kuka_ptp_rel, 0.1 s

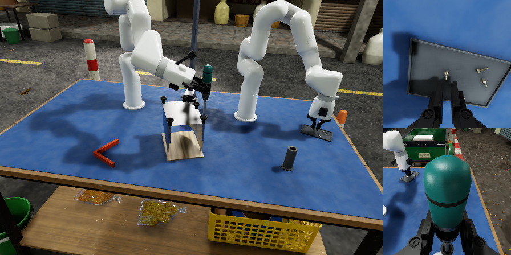R joints 43 4 -10 116 88 52 -113, 471 115 336, 0 94 -35, 100 0 0, 34. L joints 67 -2 -142 151 -1 28 95, 157 682 48, 1 0 -100, 18 98 0, 11. Camera 1356 196 705, -84 -11 -53, -15 99 4

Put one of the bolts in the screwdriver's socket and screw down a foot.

R: GRIP(24.3)
L: PTP_REL {A1 -0.03, A2 -0.32, A3 -0.04, A4 0.02, A5 -0.43, A6 -0.27, A7 0.31}
